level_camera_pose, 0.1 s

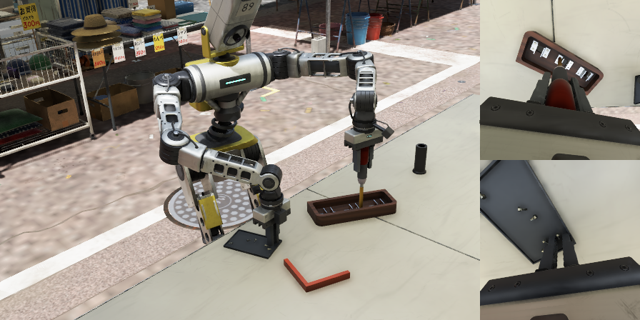R 41 915 1338, 0 100 0, 72 0 69, 11. L 328 757 1478, 0 100 -1, -88 0 -47, 35. Base. Camera 930, -3 43 90, 100 6 0
R510729585500600500572500569011 L582689619500600499412500453035 B500500500

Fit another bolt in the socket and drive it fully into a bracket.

R510729585500600500572500569008 L582689619500600499412500453025
